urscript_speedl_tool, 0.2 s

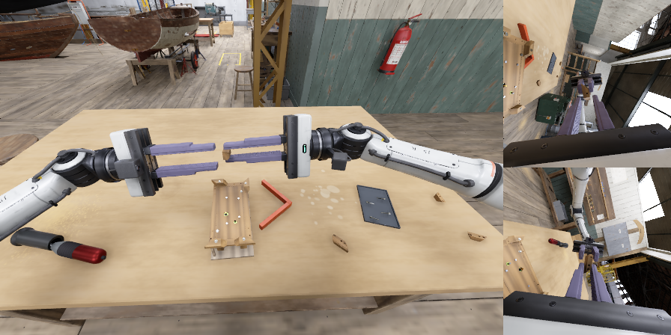R -45 237 302, -100 7 -6, -8 -91 40, 16. L -82 228 275, 100 -6 6, -8 -92 39, 28. Base. Camera 1250, 0 68 73, 100 0 0

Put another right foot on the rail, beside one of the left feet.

speedl(in_tool([0.000, 0.000, 0.000, 0.00, 0.00, 0.00]), a=5) # right
rq_move(234) # right
speedl(in_tool([0.000, -0.001, 0.053, -0.01, 0.03, 0.00]), a=5) # left
rq_move(199) # left
set_base([0.000, 0.000, 0.00])
